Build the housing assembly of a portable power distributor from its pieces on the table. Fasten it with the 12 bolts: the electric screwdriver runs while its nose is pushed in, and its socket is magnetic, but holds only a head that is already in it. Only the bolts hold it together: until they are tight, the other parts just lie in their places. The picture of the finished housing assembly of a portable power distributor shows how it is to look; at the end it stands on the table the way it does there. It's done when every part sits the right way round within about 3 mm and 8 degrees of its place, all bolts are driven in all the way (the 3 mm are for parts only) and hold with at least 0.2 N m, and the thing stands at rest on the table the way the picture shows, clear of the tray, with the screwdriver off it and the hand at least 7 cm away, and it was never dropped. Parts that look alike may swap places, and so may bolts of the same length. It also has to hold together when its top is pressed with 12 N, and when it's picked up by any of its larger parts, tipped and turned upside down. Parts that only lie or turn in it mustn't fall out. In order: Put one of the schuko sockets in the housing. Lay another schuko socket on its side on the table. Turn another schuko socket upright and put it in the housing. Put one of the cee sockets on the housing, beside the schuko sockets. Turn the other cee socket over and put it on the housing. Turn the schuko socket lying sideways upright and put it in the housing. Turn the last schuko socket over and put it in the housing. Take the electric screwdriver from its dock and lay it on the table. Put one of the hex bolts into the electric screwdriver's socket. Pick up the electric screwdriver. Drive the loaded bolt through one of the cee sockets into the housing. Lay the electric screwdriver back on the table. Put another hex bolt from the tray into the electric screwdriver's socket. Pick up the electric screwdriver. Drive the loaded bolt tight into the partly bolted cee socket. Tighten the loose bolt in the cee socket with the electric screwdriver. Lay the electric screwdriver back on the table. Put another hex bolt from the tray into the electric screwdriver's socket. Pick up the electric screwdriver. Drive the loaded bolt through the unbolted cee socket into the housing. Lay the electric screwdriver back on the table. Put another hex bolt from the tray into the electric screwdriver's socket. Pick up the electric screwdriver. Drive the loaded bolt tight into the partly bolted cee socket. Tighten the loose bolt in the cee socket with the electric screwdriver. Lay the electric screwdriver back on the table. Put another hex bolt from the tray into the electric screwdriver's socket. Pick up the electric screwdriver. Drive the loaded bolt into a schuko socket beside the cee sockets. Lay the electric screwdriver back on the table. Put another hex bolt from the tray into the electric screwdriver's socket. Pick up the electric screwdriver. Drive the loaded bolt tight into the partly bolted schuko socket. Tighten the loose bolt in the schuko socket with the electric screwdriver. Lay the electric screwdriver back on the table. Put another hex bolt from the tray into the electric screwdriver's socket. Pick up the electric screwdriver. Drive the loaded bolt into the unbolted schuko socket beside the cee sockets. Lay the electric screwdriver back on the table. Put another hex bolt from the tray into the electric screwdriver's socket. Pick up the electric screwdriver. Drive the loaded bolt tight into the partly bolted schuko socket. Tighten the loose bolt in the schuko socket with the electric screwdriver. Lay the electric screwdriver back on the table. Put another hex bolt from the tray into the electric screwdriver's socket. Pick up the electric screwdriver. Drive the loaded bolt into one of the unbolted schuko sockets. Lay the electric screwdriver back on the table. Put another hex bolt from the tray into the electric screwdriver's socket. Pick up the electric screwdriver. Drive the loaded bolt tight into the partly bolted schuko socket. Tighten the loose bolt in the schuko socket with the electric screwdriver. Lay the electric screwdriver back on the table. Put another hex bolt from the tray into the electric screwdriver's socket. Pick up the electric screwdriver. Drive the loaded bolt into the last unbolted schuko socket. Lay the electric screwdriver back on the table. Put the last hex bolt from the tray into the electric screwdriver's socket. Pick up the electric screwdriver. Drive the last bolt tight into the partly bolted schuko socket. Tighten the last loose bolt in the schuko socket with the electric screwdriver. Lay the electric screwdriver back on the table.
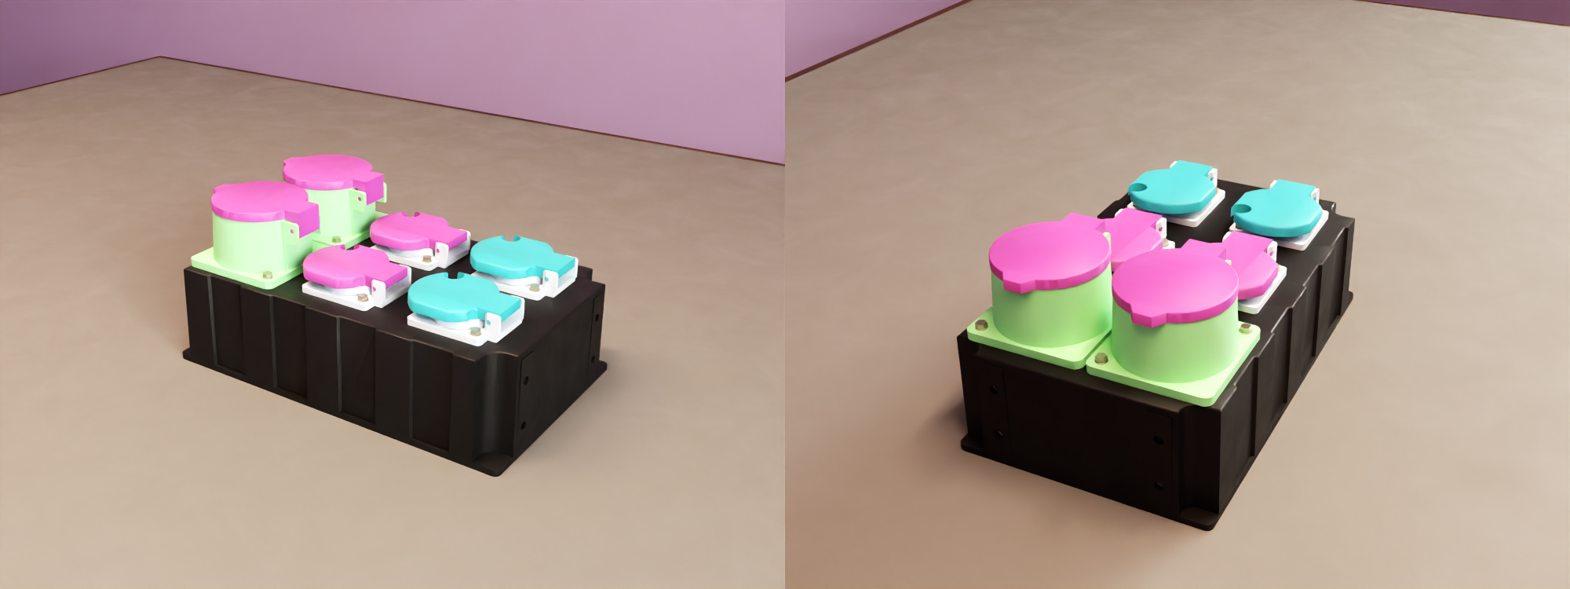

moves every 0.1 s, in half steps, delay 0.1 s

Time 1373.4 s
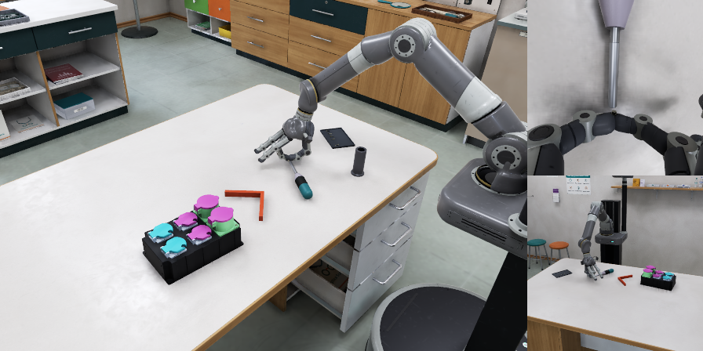C535 R523725598472596493407471477000t500489657i530612667m500506660r470614666e601597552

R505498494
R504500493
hold
R501500496499500502500
